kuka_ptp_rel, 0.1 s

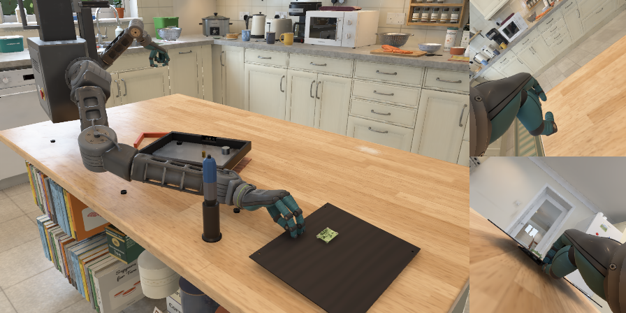R joints -37 60 40 65 -33 -33 103, 284 -995 27, 19 -75 -64, 22 -60 77, 3, tips 15 41 123, 19 58 126, 5 60 126, -13 56 125. L joints 48 57 -20 120 54 -104 44, 510 328 194, 0 0 -100, -99 -17 0, 16, tips 17 -25 107, 17 -68 107, 6 -43 74, -10 -41 66. Torso joints 162. Base. Camera -241 -1556 521, 50 78 -38, 84 -54 -1

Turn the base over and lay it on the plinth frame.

R: PTP_REL {A1 -1.10, A2 -1.31, A3 1.09, A4 2.54, A5 0.22, A6 -1.09, A7 -0.96}
R: GRIP(0.0)
L: PTP_REL {A1 -0.08, A2 0.05, A3 0.03, A4 -0.01, A5 -0.01, A6 0.08, A7 -0.04}
L: GRIP(15.7)
